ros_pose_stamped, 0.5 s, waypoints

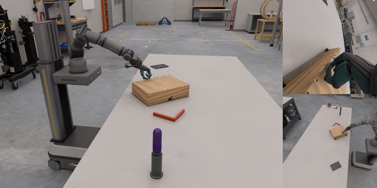R 620 -117 90, 30 -29 -91, 70 71 0, 0, tips 14 34 90, 16 44 92, 5 36 60. Base. Camera 843 -1543 607, -17 90 -40, 98 18 -1
pose: {position: {x: 0.6201, y: -0.1166, z: 0.0905}, orientation: {x: 0.371, y: 0.904, z: -0.079, w: 0.199}}
gripper: {position: 0.0000}
thumb: {thumb_x: 0.0145, thumb_y: 0.0335, thumb_z: 0.0902}
index: {index_x: 0.0158, index_y: 0.0442, index_z: 0.0916}
middle: {middle_x: 0.0051, middle_y: 0.0363, middle_z: 0.0602}
base: {forward: 0.0000, left: 0.0000, turn_left: 0.000}

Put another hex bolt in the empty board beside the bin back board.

pose: {position: {x: 0.6187, y: -0.1153, z: 0.0918}, orientation: {x: 0.357, y: 0.872, z: -0.126, w: 0.308}}
thumb: {thumb_x: 0.0145, thumb_y: 0.0343, thumb_z: 0.0899}
index: {index_x: 0.0158, index_y: 0.0435, index_z: 0.0911}
middle: {middle_x: 0.0050, middle_y: 0.0363, middle_z: 0.0599}
